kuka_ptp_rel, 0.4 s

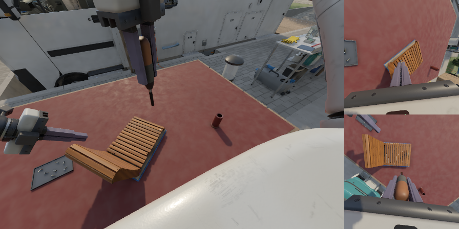R joints 126 25 -96 90 -58 99 30, 423 -92 381, 0 0 -100, 59 -81 0, 33. L joints 90 60 -100 94 -57 58 42, 493 191 146, 6 -61 -79, 33 -74 59, 2. Torso joints 348. Base. Head -25 50. Camera 140 -33 553, 58 -27 -77, -42 -91 0

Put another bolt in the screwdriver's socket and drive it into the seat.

R: PTP_REL {A1 0.40, A2 -0.02, A3 0.07, A4 0.20, A5 0.37, A6 0.07, A7 1.46}
R: GRIP(0.0)
L: PTP_REL {A1 -6.27, A2 -2.23, A3 8.02, A4 4.70, A5 3.44, A6 -6.65, A7 -23.76}
L: GRIP(0.4)
